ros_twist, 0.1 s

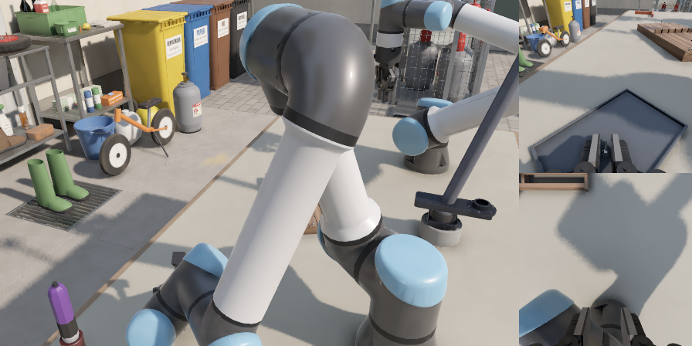R 219 -331 1023, -1 0 -100, 45 -89 0, 30. L 499 429 786, 28 -84 -46, -95 -32 0, 10. Camera 72 1046 1454, 34 -82 -47, -93 -38 -2

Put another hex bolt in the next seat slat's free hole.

right_twist: {linear: {x: 0.000, y: 0.000, z: 0.000}, angular: {x: 0.00, y: 0.00, z: 0.00}}
right_gripper: {position: 0.030}
left_twist: {linear: {x: 0.001, y: 0.001, z: -0.006}, angular: {x: 0.00, y: 0.00, z: 0.00}}
left_gripper: {position: 0.010}
